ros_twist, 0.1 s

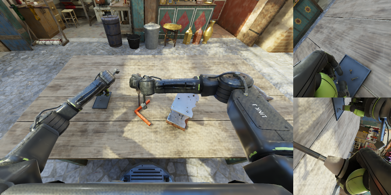R 589 39 126, 76 -29 -58, 28 95 -11, 0, tips 15 43 122, 21 49 125, 4 45 121, -12 47 122, -27 89 109. L 574 293 32, 0 0 -100, -41 -91 0, 4, tips 17 -33 106, 18 -61 108, 6 -44 74, -10 -40 66, -21 -39 59. Base. Head 0 50. Camera 101 1 572, 64 0 -77, 0 -100 0

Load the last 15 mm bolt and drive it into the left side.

right_twist: {linear: {x: -0.020, y: -0.005, z: -0.033}, angular: {x: -0.01, y: 0.03, z: 0.00}}
right_gripper: {position: 0.000}
right_thumb: {thumb_x: 0.000, thumb_y: 0.000, thumb_z: 0.000}
right_index: {index_x: 0.000, index_y: 0.000, index_z: 0.000}
right_middle: {middle_x: 0.000, middle_y: 0.000, middle_z: 0.000}
right_ring: {ring_x: 0.000, ring_y: 0.000, ring_z: 0.000}
right_little: {little_x: 0.000, little_y: 0.000, little_z: 0.000}
left_twist: {linear: {x: 0.000, y: 0.000, z: 0.000}, angular: {x: 0.00, y: 0.00, z: 0.00}}
left_gripper: {position: 0.004}
left_thumb: {thumb_x: 0.000, thumb_y: 0.000, thumb_z: 0.000}
left_index: {index_x: 0.000, index_y: 0.000, index_z: 0.000}
left_middle: {middle_x: 0.000, middle_y: 0.000, middle_z: 0.000}
left_ring: {ring_x: 0.000, ring_y: 0.000, ring_z: 0.000}
left_little: {little_x: 0.000, little_y: 0.000, little_z: 0.000}
cmd_vel: {linear: {x: 0.000, y: 0.000}, angular: {z: 0.00}}
head: {pan: 0.00, tilt: 0.00}
